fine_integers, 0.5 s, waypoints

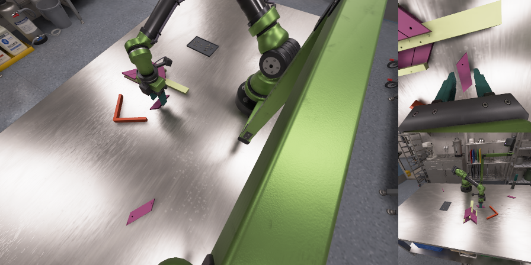R 350 222 785, 0 0 -100, -100 1 0, 42. Camera 11 450 1282, 21 -34 -92, -85 -52 0
35045,22164,78513,22146,-22268,23,4222

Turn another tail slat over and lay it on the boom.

35046,22171,77621,22154,-22262,30,3422
